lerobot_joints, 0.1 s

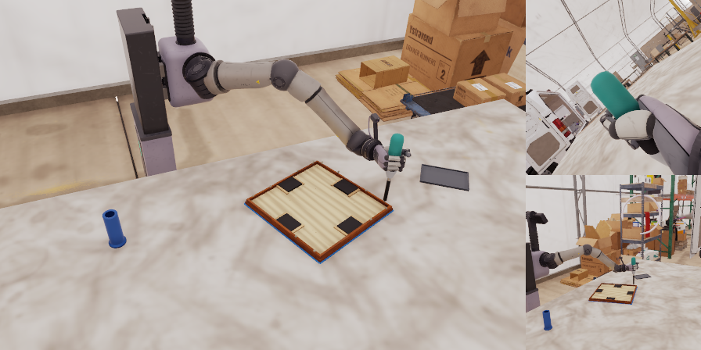R joints 118 43 -14 64 38 64 58, 498 -696 187, 72 -68 11, -69 -72 9, 0, tips 30 49 88, 16 28 65, 5 26 63, -7 23 60. Torso joints 644. Base. Camera -232 -1495 914, 28 74 -61, 94 -35 0
{"j1.pos": 118.4, "j2.pos": 43.3, "j3.pos": -14.2, "j4.pos": 63.7, "j5.pos": 37.9, "j6.pos": 63.9, "j7.pos": 57.6, "grip.pos": 0, "thumb_x.pos": 30.5, "thumb_y.pos": 49.4, "thumb_z.pos": 88.5, "index_x.pos": 16.2, "index_y.pos": 27.9, "index_z.pos": 64.5, "middle_x.pos": 4.8, "middle_y.pos": 25.8, "middle_z.pos": 63.3, "ring_x.pos": -6.8, "ring_y.pos": 22.8, "ring_z.pos": 59.5, "t1.pos": 643.7, "forward.pos": 0.0, "left.pos": 0.0, "turn_left.pos": 0.0}

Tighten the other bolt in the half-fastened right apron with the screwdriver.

{"j1.pos": 117.7, "j2.pos": 43.5, "j3.pos": -13.6, "j4.pos": 62.9, "j5.pos": 38.4, "j6.pos": 63.2, "j7.pos": 57.1, "grip.pos": 0, "thumb_x.pos": 29.1, "thumb_y.pos": 60.4, "thumb_z.pos": 81.6, "index_x.pos": 16.3, "index_y.pos": 35.9, "index_z.pos": 41.7, "middle_x.pos": 4.8, "middle_y.pos": 38.8, "middle_z.pos": 46.3, "ring_x.pos": -8.0, "ring_y.pos": 34.6, "ring_z.pos": 42.4, "t1.pos": 643.7, "forward.pos": 0.1, "left.pos": 0.0, "turn_left.pos": 0.0}
